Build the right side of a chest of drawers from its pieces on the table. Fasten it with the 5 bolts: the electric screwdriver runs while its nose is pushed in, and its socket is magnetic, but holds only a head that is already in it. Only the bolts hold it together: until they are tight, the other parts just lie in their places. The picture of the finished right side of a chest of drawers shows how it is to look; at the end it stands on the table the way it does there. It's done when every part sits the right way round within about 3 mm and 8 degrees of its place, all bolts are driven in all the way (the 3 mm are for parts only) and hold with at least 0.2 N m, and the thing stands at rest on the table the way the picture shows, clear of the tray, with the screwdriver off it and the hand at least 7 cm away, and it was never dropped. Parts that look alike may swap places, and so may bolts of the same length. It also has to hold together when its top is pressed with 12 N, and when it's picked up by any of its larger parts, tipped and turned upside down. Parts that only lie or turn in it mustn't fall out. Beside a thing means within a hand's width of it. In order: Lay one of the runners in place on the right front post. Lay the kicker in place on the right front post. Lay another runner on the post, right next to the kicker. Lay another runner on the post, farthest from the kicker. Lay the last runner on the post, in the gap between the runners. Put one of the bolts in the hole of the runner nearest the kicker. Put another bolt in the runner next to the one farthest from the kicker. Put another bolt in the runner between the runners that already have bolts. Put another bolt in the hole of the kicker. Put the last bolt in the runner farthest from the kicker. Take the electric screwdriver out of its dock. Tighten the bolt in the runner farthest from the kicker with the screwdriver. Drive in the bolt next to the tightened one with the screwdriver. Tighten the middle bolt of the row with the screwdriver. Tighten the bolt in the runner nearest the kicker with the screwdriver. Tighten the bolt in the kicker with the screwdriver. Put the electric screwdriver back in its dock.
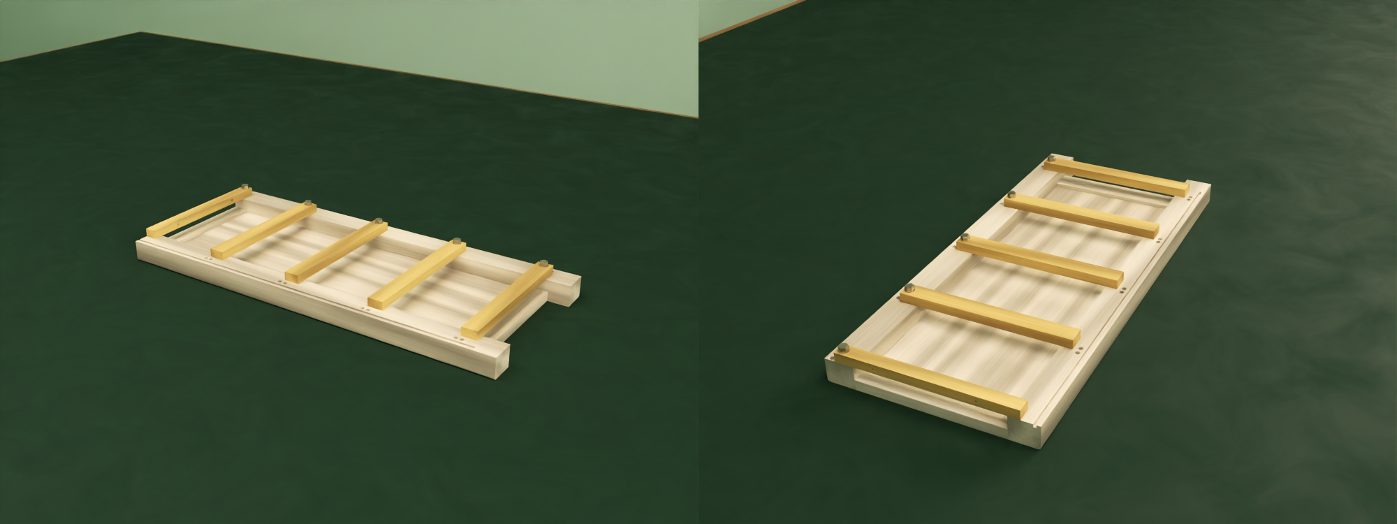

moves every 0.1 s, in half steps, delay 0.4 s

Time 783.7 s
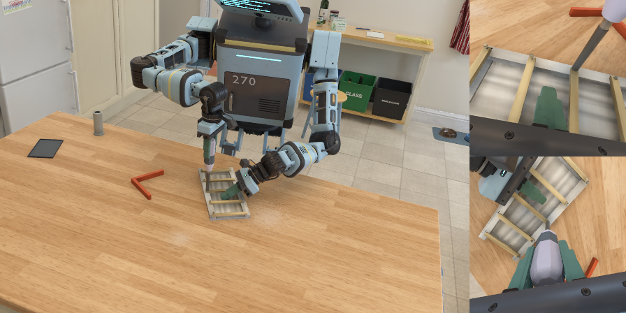C529 R496682586500600500459500409033e433630632 L509722580422561483478500598000e606692643

hold
hold
hold
hold
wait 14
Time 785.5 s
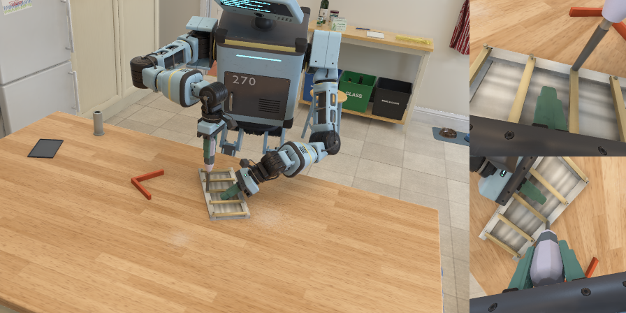C529 R496682586500600500459500409033e433630632 L509722580422561483479500598000e606692643

hold
hold
hold
hold
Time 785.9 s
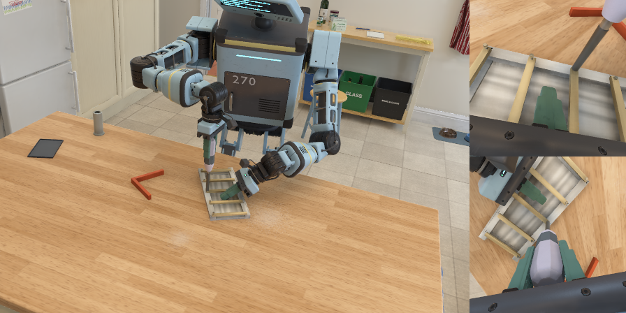C529 R496682586500600500459500409033e433630632 L509722580422561483479500598000e606692643

hold
hold
hold
hold
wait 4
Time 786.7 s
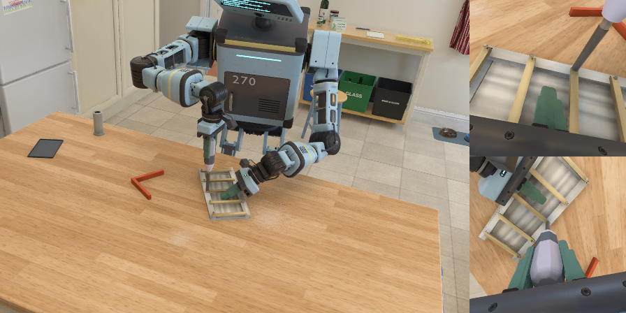C529 R496682586500600500459500409033e433630632 L509722580422561483479500598000e606692643

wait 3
R500504500
R500494500
R501484498
R501472494
R502468479503500499500
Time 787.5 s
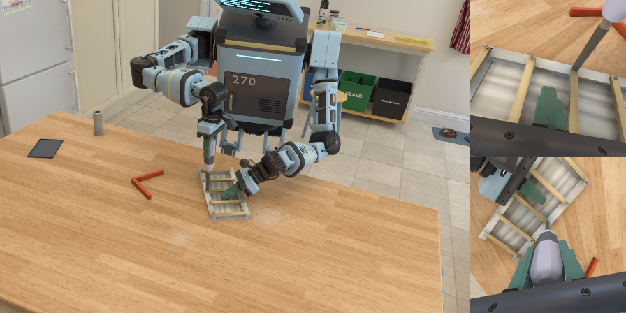C529 R496682586500600500459500409033e433630632 L509722580422561483479500598000e606692643

R504484454503500497500
R505496437504500495500
R505498437506500496500
R505498448
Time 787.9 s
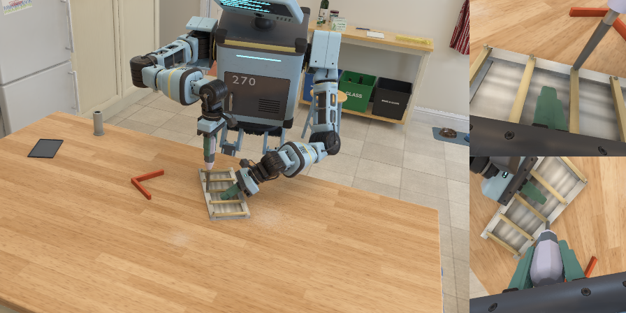C529 R496678585500600500459500409033e435628631 L509722579422561483478500598000e606692643

R504498460503500499500
R503498473
R502498481501500498500
R502500486
